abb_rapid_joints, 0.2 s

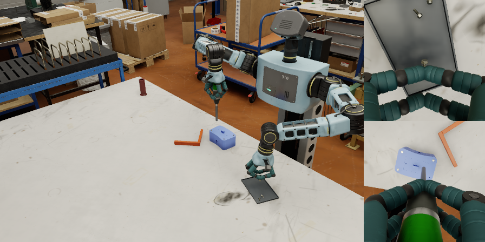R joints 125 41 -99 103 -60 99 -37, 414 -137 262, -3 0 -100, 18 -98 -1, 0, tips 20 -5 125, 19 5 126, -19 11 128, -19 -15 130. L joints 96 51 -105 100 -91 71 8, 511 213 37, 12 -7 -99, 75 -65 14, 0, tips 19 5 108, 19 -5 108, -19 -5 109, -19 5 108. Torso joints 572. Base. Camera 1352 833 929, -52 -69 -51, -78 63 -6
T_ROB_R: MoveAbsJ [125.1,40.6,-98.5,103.4,-59.7,98.6,-37.1], vmax, fine, tool0;
T_ROB_R: g_MoveTo 0.0;
T_ROB_R: Set_thumb [20.0,-4.6,125.3];
T_ROB_R: Set_index [18.6,5.5,126.1];
T_ROB_R: Set_middle [-18.6,10.6,128.4];
T_ROB_R: Set_ring [-18.6,-15.4,129.7];
T_ROB_L: MoveAbsJ [96.2,51.3,-105.3,100.3,-90.7,71.3,8.5], vmax, fine, tool0;
T_ROB_L: g_MoveTo 0.0;
T_ROB_L: Set_thumb [18.6,4.7,108.4];
T_ROB_L: Set_index [18.6,-4.9,108.3];
T_ROB_L: Set_middle [-18.6,-5.2,108.6];
T_ROB_L: Set_ring [-18.6,5.4,108.5];
Set_torso [572.1];
Set_base [0.0,0.0,0.0];

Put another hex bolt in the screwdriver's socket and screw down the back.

T_ROB_R: MoveAbsJ [125.1,40.6,-98.4,103.3,-59.7,98.7,-37.2], vmax, fine, tool0;
T_ROB_R: Set_thumb [18.1,9.6,116.6];
T_ROB_R: Set_index [18.6,-21.7,106.6];
T_ROB_R: Set_middle [-18.6,-22.9,104.2];
T_ROB_R: Set_ring [-18.6,22.1,104.0];
T_ROB_L: MoveAbsJ [95.9,52.1,-104.6,102.3,-91.4,70.6,-16.4], vmax, fine, tool0;
T_ROB_L: Set_thumb [18.6,-0.1,104.2];
T_ROB_L: Set_index [18.6,3.1,102.2];
T_ROB_L: Set_middle [-18.6,3.7,101.6];
T_ROB_L: Set_ring [-18.6,-3.3,101.5];
Set_base [0.1,0.0,0.0];
